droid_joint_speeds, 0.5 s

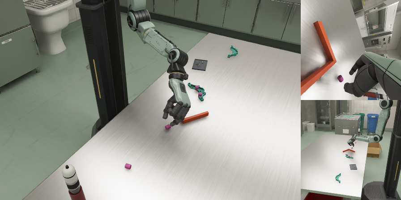R joints 35 2 85 -38 -49 2, 438 -394 814, -33 -50 -80, 83 -56 1, 17, tips 20 31 149, 20 82 150, 8 53 89, -13 48 80. Torso joints 755. Base. Camera 694 -1130 1542, -33 71 -63, 91 41 -1

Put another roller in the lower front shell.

[-0.24, 0.06, -0.38, -0.86, -0.04, 0.56, 0.85, 0.000, 0.000, 0.000, 0.000, 0.000, 0.000, 0.000, 0.000, 0.000, 0.000, 0.000, 0.000, 0.000, 0.000, 0.000, 0.000]
